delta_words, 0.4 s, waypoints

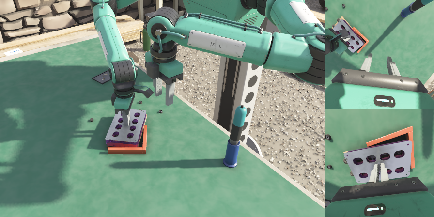R -132 710 883, 0 100 0, -13 0 -99, 7. L 3 486 717, 0 100 1, 58 1 -82, 44. Base. Camera 1527, 0 59 80, 100 0 0

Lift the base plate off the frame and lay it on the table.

R left 2 up 15 away 2 cw 1 close 7 L right 0 B500500500
